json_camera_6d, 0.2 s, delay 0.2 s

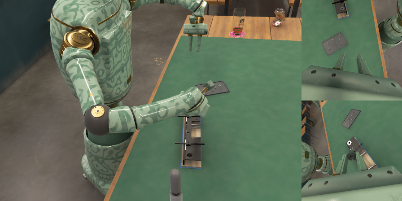R 162 24 1089, 15 10 98, 86 48 -18, 27. L 214 -256 1413, -8 99 14, -81 -14 57, 33. Base. Camera 856, -9 -78 -62
{"right": {"position": [0.162, 0.024, 1.089], "rotation": [0.493, -0.870, 0.012, 0.857, 0.482, -0.182], "gripper": 0.027}, "left": {"position": [0.214, -0.256, 1.413], "rotation": [-0.581, 0.069, -0.811, -0.811, -0.142, 0.568], "gripper": 0.033}, "base": [0.000, 0.000, 0.000]}

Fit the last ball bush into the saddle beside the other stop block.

{"right": {"position": [0.150, 0.087, 1.029], "rotation": [0.692, -0.650, 0.314, 0.721, 0.600, -0.347], "gripper": 0.017}, "left": {"position": [0.219, -0.306, 1.478], "rotation": [-0.703, 0.431, -0.566, -0.709, -0.365, 0.603], "gripper": 0.033}, "base": [0.000, 0.000, 0.000]}
